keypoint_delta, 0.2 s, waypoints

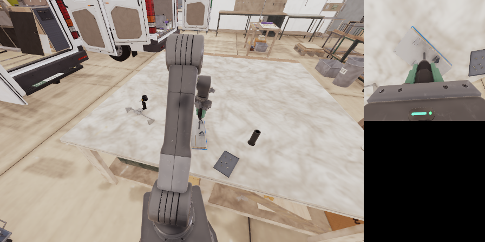R 120 578 680, 0 100 0, 71 0 -70, 32. Base. Camera 736, 0 68 73, 100 0 0

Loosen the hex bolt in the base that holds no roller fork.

R500501500523500477477500522 B500500500
